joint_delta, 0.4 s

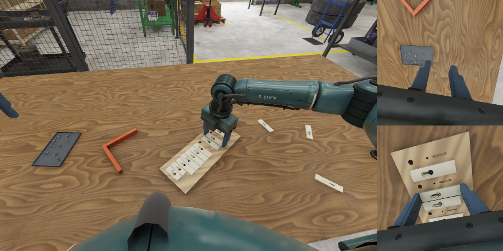R joints 79 40 -93 96 -100 81 -69, 471 -172 26, 0 0 -100, -80 -60 0, 72. L joints 92 65 -70 104 -83 111 -70, 422 336 245, 0 -1 -100, -94 35 0, 34. Torso joints 318. Base. Camera 108 -13 487, 68 -12 -72, -17 -99 0

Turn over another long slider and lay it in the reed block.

R498495498500496499506496 L500500500499500500500500 B500500500
